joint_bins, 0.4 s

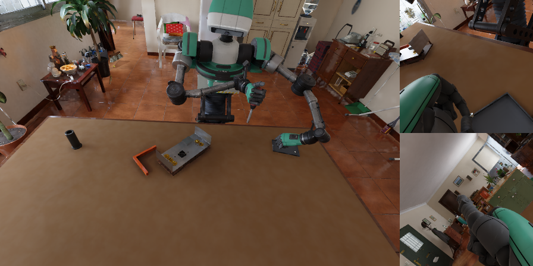R joints 68 13 -79 117 150 78 -18, 478 165 1130, 55 83 9, 82 -56 13, 0, tips 65 95 80, 21 36 68, 5 32 57, -11 29 52, -27 35 66. L joints 73 53 -78 60 120 -98 -101, 456 331 807, -24 -2 -97, 33 94 -11, 0, tips 17 -39 106, 19 -52 108, 7 -43 70, -10 -41 62, -21 -39 57. Torso joints 230. Base. Camera 1157 -175 1515, -74 5 -68, 1 100 7

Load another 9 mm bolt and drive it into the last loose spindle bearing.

128 128 128 129 128 128 128 0 128 128 128 128 128 128 128 128 128 128 128 128 128 128 128 112 129 146 122 171 131 148 0 128 128 128 128 128 128 128 128 128 128 128 128 128 128 128 128 128 128 128
